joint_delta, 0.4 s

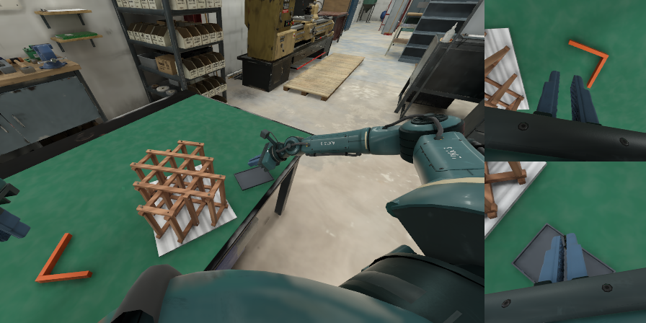R joints 74 58 -106 84 -65 15 -47, 575 -278 76, 57 47 -68, 72 -69 13, 6. L joints 79 64 -66 116 -88 105 -139, 401 289 272, 1 0 -100, 17 99 0, 16. Torso joints 408. Base. Head -23 43. Camera 105 -33 581, 67 -29 -69, -39 -92 0

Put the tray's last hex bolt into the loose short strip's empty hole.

R716510355660082580846494 L499501500501500499500500 T501 B500500500 E501500
